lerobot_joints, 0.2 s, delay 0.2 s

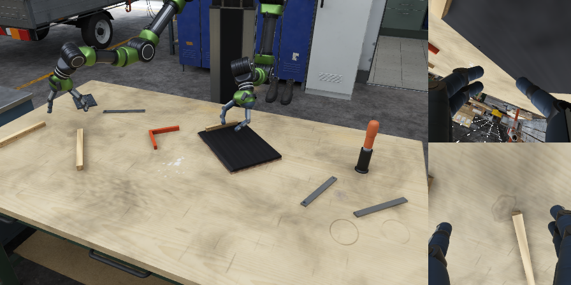R joints 25 47 60 -27 -77 -137, 686 -555 109, -1 1 -100, -37 93 1, 126, tips 0 -75 146, 12 74 147, -12 74 147. L joints -10 9 111 -25 -86 -78, 634 133 92, 58 -36 -73, 20 93 -29, 43, tips 0 31 146, 12 -29 146, -12 -29 147. Torso joints 521. Base. Camera 1828 352 764, -82 -20 -53, -23 97 0
{"right_j1.pos": 24.8, "right_j2.pos": 46.6, "right_j3.pos": 60.2, "right_j4.pos": -27.1, "right_j5.pos": -77.1, "right_j6.pos": -137.2, "right_grip.pos": 100, "right_thumb_x.pos": 0.0, "right_thumb_y.pos": -74.9, "right_thumb_z.pos": 145.6, "right_index_x.pos": 11.5, "right_index_y.pos": 73.6, "right_index_z.pos": 146.7, "right_middle_x.pos": -11.5, "right_middle_y.pos": 73.7, "right_middle_z.pos": 146.7, "left_j1.pos": -9.9, "left_j2.pos": 9.2, "left_j3.pos": 110.5, "left_j4.pos": -24.9, "left_j5.pos": -85.6, "left_j6.pos": -77.7, "left_grip.pos": 34, "left_thumb_x.pos": 0.0, "left_thumb_y.pos": 30.9, "left_thumb_z.pos": 145.9, "left_index_x.pos": 11.5, "left_index_y.pos": -29.0, "left_index_z.pos": 146.5, "left_middle_x.pos": -11.5, "left_middle_y.pos": -29.1, "left_middle_z.pos": 146.6, "t1.pos": 521.5, "forward.pos": 0.0, "left.pos": 0.0, "turn_left.pos": 0.0}

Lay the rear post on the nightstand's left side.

{"right_j1.pos": 24.9, "right_j2.pos": 46.6, "right_j3.pos": 60.1, "right_j4.pos": -26.9, "right_j5.pos": -77.1, "right_j6.pos": -137.3, "right_grip.pos": 100, "right_thumb_x.pos": 0.0, "right_thumb_y.pos": -74.8, "right_thumb_z.pos": 145.6, "right_index_x.pos": 11.5, "right_index_y.pos": 73.6, "right_index_z.pos": 146.8, "right_middle_x.pos": -11.5, "right_middle_y.pos": 73.6, "right_middle_z.pos": 146.8, "left_j1.pos": -10.0, "left_j2.pos": 9.1, "left_j3.pos": 110.6, "left_j4.pos": -25.1, "left_j5.pos": -85.7, "left_j6.pos": -77.6, "left_grip.pos": 34, "left_thumb_x.pos": 0.0, "left_thumb_y.pos": 31.2, "left_thumb_z.pos": 145.9, "left_index_x.pos": 11.5, "left_index_y.pos": -29.0, "left_index_z.pos": 146.4, "left_middle_x.pos": -11.5, "left_middle_y.pos": -29.0, "left_middle_z.pos": 146.5, "t1.pos": 521.5, "forward.pos": -8.4, "left.pos": -24.4, "turn_left.pos": 6.5}
